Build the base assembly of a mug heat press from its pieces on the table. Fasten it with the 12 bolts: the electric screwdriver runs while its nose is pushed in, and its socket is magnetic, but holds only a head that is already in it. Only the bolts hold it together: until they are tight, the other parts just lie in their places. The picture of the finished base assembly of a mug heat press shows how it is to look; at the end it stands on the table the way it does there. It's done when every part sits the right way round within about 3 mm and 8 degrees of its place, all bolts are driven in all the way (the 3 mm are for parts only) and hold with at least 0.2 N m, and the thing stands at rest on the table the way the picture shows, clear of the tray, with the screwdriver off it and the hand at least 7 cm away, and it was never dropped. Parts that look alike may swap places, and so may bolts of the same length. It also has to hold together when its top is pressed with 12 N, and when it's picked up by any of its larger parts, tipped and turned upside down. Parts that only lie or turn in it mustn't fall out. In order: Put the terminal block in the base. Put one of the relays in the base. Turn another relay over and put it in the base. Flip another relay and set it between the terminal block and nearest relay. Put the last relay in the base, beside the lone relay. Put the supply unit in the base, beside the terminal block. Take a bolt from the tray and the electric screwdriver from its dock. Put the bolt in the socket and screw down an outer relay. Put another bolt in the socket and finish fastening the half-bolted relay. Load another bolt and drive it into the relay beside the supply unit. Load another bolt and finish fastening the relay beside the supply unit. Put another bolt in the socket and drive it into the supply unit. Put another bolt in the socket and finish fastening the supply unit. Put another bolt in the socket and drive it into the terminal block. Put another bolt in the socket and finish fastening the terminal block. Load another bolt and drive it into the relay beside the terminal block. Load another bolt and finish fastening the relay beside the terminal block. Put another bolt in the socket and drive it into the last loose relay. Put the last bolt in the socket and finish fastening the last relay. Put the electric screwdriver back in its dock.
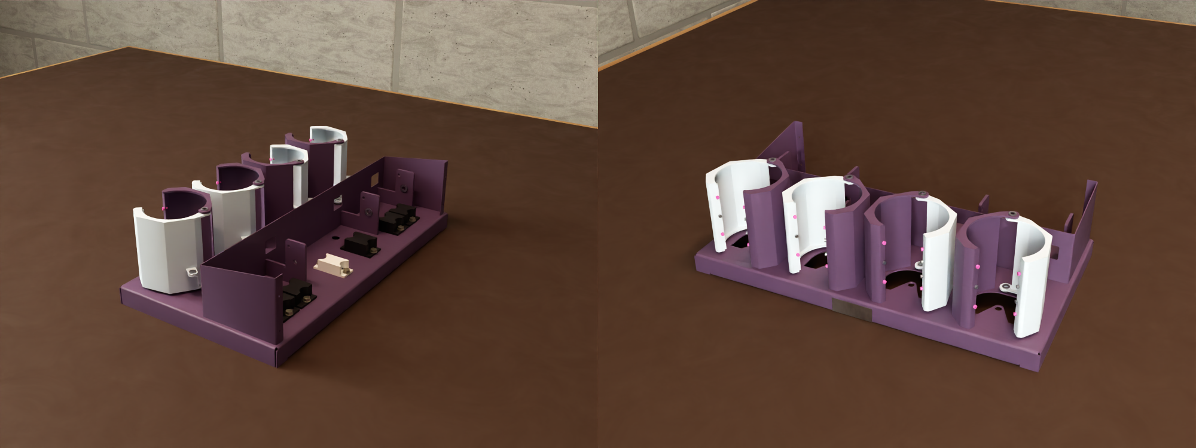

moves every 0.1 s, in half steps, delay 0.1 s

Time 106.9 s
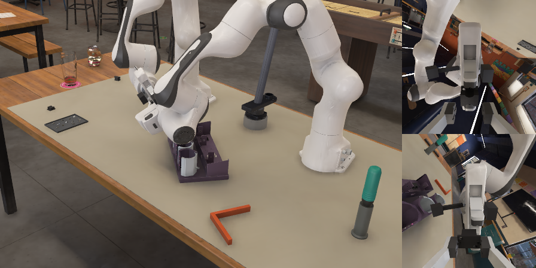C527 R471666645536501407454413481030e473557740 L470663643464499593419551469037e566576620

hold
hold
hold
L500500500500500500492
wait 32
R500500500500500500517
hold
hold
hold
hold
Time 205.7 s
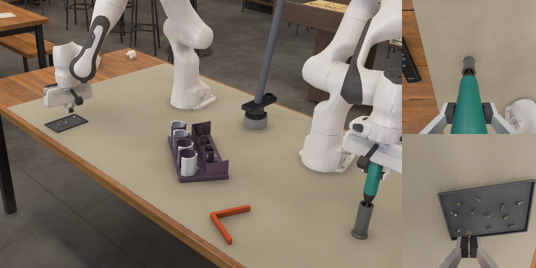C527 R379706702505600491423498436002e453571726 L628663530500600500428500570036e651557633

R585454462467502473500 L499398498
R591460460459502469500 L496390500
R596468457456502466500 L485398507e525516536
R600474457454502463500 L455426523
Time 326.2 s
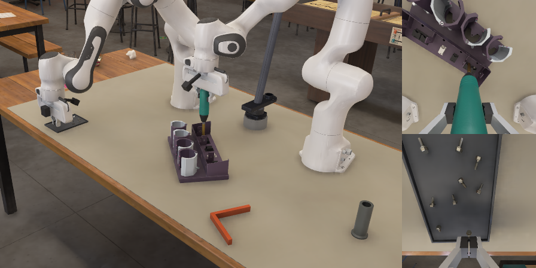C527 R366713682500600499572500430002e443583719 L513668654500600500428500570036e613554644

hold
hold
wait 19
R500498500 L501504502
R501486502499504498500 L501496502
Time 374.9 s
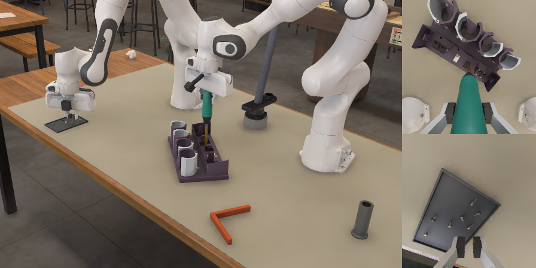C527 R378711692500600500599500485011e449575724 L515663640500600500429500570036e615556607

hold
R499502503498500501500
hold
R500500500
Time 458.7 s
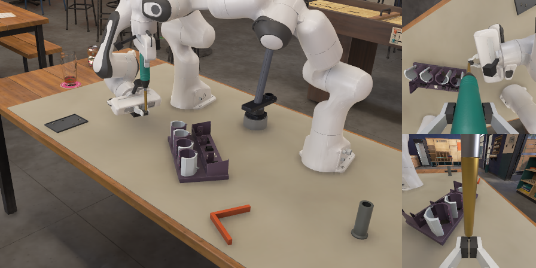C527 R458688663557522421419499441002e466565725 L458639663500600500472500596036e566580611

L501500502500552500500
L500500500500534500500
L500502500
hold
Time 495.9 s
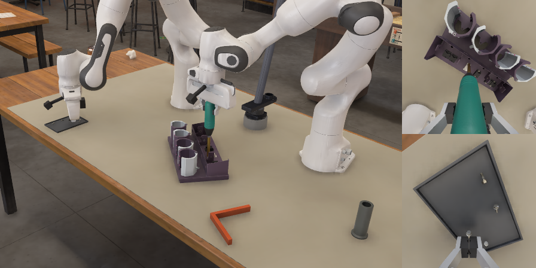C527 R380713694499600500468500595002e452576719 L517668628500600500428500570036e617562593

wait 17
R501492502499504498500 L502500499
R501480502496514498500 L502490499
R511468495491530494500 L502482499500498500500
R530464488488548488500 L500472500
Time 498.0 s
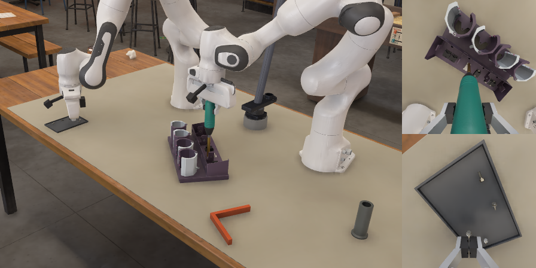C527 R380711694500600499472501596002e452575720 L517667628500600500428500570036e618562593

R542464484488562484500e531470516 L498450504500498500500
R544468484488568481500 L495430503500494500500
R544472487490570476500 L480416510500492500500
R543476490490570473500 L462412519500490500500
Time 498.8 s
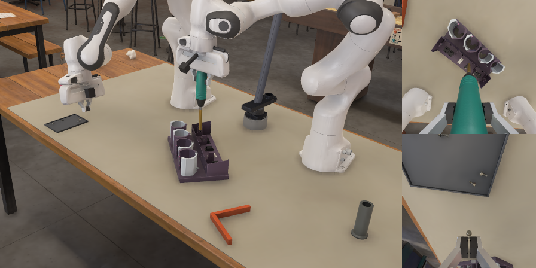C527 R396700689517595475565508575002e462565728 L507641633500600500421500561036e618561595

R533492489498558466500 L424476545498484501500
R527494490499546472500 L437488539499490503500
R521496492500538477500 L445494532501492502500
R519496493501536476500 L448494530501492502500e462496571
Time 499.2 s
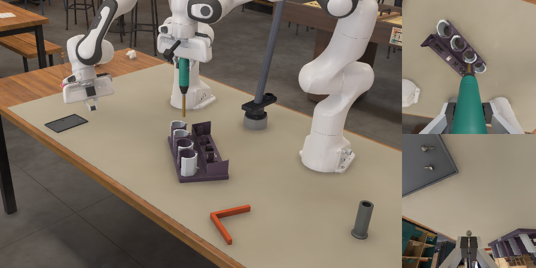C527 R403698687525590464591491541002e463563731 L492635642501600500415501552036e605557612

R517496494501534476500 L450490529499492503500
R519496493502532477500 L454492524499492503500
R517496494502530477500 L455494526499492503500
R520494495502534473500 L450496529501492502500
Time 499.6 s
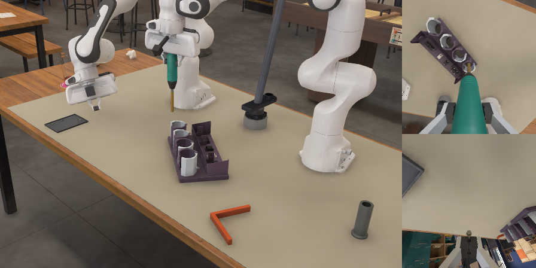C527 R408697685531585457595472513002e464563732 L481633649500600500411500546036e594559618

R526494493504544465500 L434496541500492500500
R531494490506554456500 L419500548500492500500
R535492488507556451500 L416502550500492500500
R535490488510554447500 L428504542499494503500
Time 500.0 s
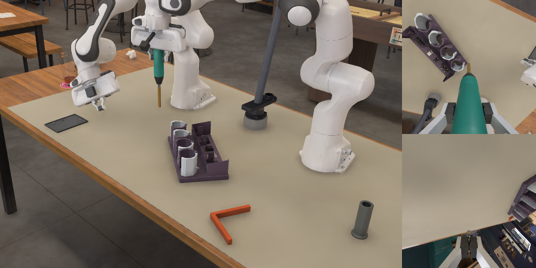C527 R414696684537577448582447479002e464562733 L466632658501600500408501540036e575570615

R535490488510552444500 L453510527
R535492488512550443500 L478514514
R534492491512546443500 L492508503501500502500
R536492490513544440500
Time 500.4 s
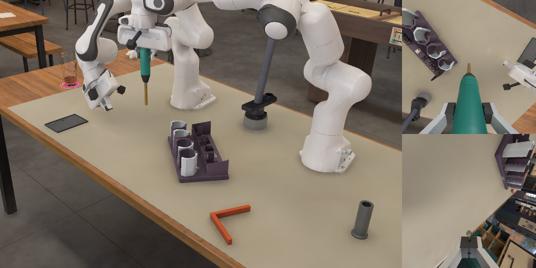C527 R421694681543567440546426451002e464562733 L458634663500600500408500538036e569575617

R536492490514542439500
R539492490518540437500
R540490489517538436500e499504491 L500498500
R542490488517536436500
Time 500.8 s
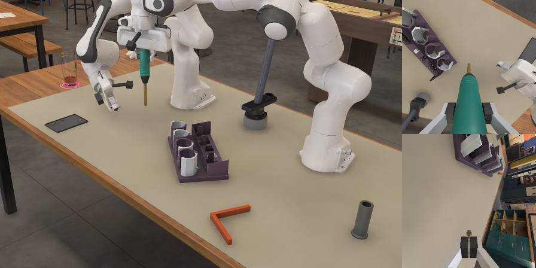C527 R430692679550552431486426434002e463563733 L458635663500600500408500538036e569575617

R543490485518532435500
R543488485520528434500
R547486485521526431500
R553486484521524431500
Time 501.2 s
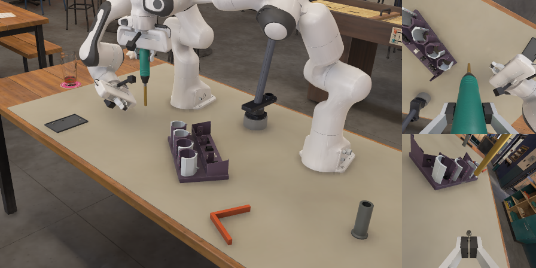C527 R438690676554539425444450434002e463563732 L458635663500600500408500538036e569575617

R562488478519520432500
R565492472518516442500
R558498461509508466500
R551504457503502489500
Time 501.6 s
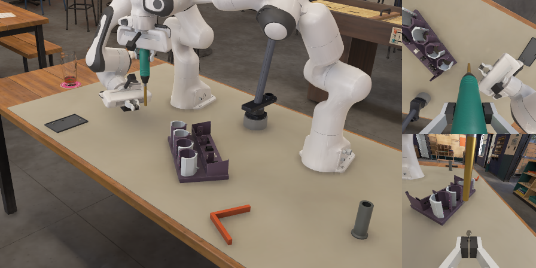C527 R452687670557523421419498442002e463564729 L458635663500600500408500538036e569575617

R536508463
R520506476500500500500
R509504488
hold
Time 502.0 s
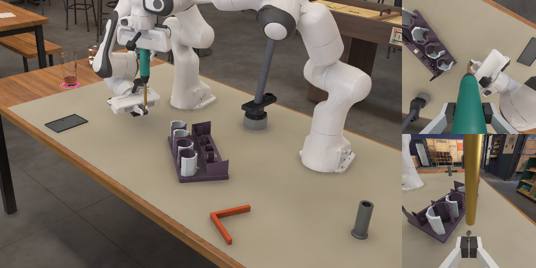C527 R459688663557521421419500441002e464565726 L458635663500600500408500538036e569575617

hold
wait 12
L500498500
L500506500
L502514499e497506492
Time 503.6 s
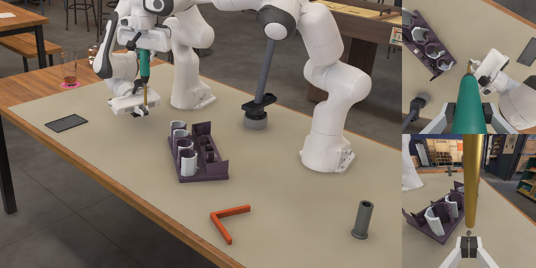C527 R459688663557521421419500441002e464565726 L458635663500600500408500538036e569575617

L502516499
L502514499
R500498500 L502508503
L502506499
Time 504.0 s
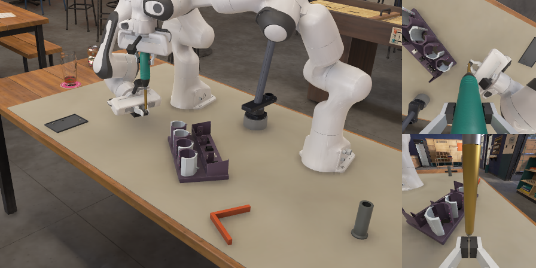C527 R459688663557521421419500441002e464565726 L458638663500600500408500538036e568575616

L500500500
L500500500
L500500500
L500500500
hold
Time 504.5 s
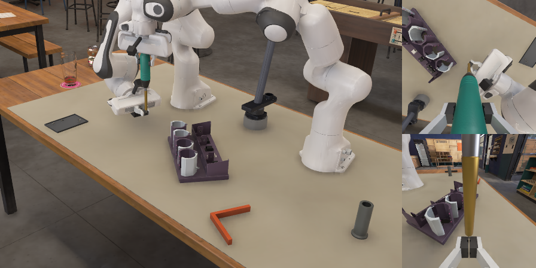C527 R459688663557522421419500441002e464565726 L458639663500600500408500538036e568575616

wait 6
L500500500500508500500
L500500500500530500500
L498500501500548500500
L498500501500554500500
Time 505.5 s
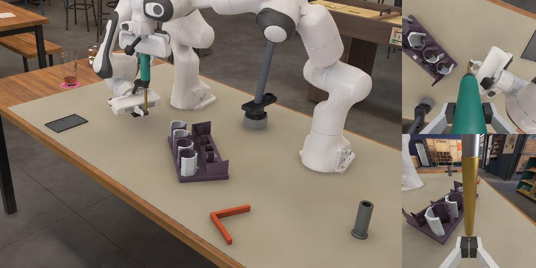C527 R459688663557522421419500441002e464565726 L458639663500600500414500552036e568576615

L498500501500554500500
L500498500500556500500e493512485
L500498500500556500500
L500498500502554499500
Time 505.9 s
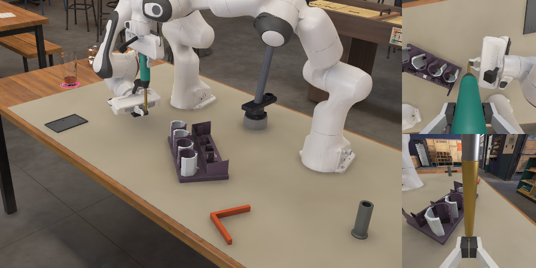C527 R459688663557521421419500441001e464565726 L458640663500600500443500582036e567578613

L499498503500554500500
L499498503500554500500
L501498502500554500500
L501498502502554499500e495512484
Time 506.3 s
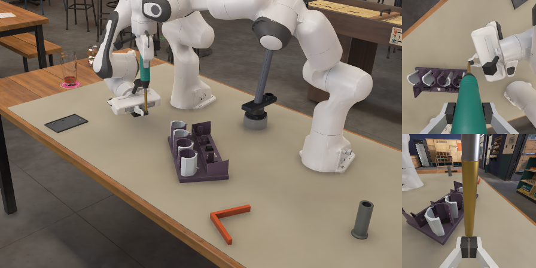C527 R459688663557521421419500441001e464565726 L458640663500600500480500598036e566579611

L500498500502546499500
L500500500502524499500
hold
hold
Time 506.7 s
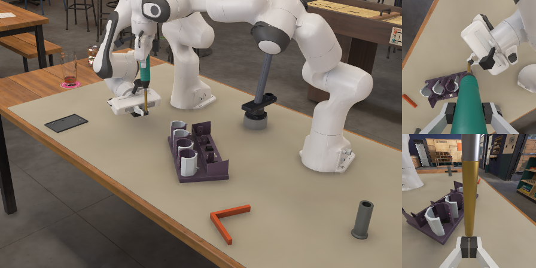C527 R459688663557521421419500441001e464565726 L458640663500600500507500600036e565581609

hold
hold
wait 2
L500498500502502499500
hold
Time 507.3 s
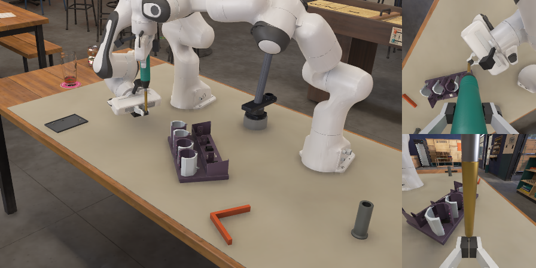C527 R459688663557521421419500441001e464565726 L458640664500600500506500600036e565581609

hold
hold
hold
hold
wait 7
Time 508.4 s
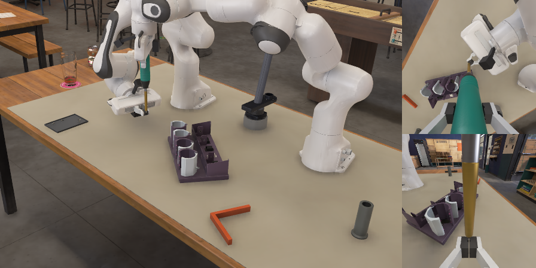C527 R459688663557521421419500441001e464565726 L458640663500600500507500600036e565581609

hold
R499500498500500500515
R499500498500500500507
hold
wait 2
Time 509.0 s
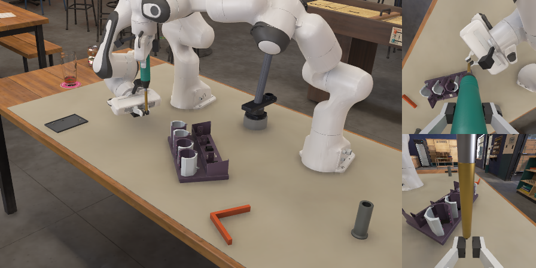C527 R458688663557521421419500441006e464565726 L458640663500600501507499600036e565581609

hold
R496500505501500502500
R490498514504500502500
R476494529510500505503 L500498500
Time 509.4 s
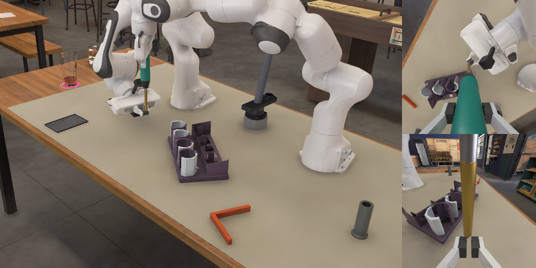C527 R458688664557522421419499441006e464565726 L458640664500600501507499600036e565581609

R458494547520500513500
R438498555530500522500 L505498497
R418510550542500530500 L516498492
R406518542546496540500 L535496481
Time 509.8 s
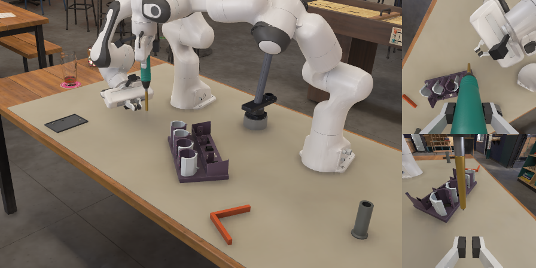C527 R448688673553541426419500442008e468560734 L459640663500600501507499600036e565581609

R405522533545488550500 L557494470
R409522528540478557500 L576492460500500500500e574454464
R417520525533468562500 L588492455
R421520525527458559500 L593492452499496498500
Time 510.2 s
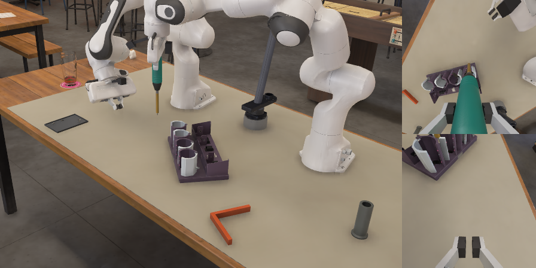C527 R428692681538577449428490432008e472558737 L471639657499600500508500600036e576574603

R428522524525450555500 L594492451501486497500e595460474
R430522520522444550500 L594492451501474497500
R432522519521440546500 L593492449501462497500e593480468
R432522519518436541500 L593494452501452497500
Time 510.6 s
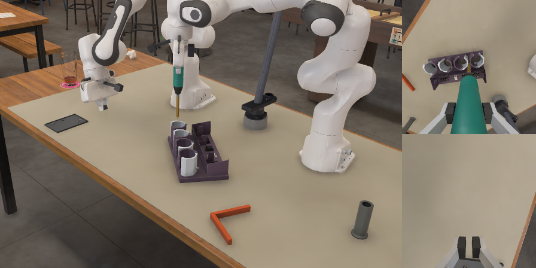C527 R412697686520594473464482408008e470560733 L491638647499600500494499600036e597565597

R430524520516432533500 L592500450501444497500
R427526522514430527500 L591514453501442497500
R423532524512430523500 L586534456501440497500
R423538524512432519500 L577554462501444497500
